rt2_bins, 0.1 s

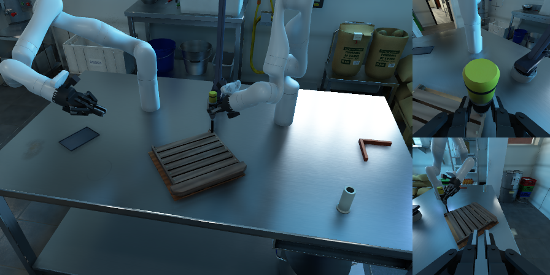R 520 -342 274, 0 93 -38, 100 0 0, 11. L 271 32 169, -48 -65 -58, -80 60 -1, 31. Camera 1415 218 914, -78 -15 -61, -19 98 0

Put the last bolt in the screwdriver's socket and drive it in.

0 128 128 128 128 128 128 222 128 128 128 128 128 128 254
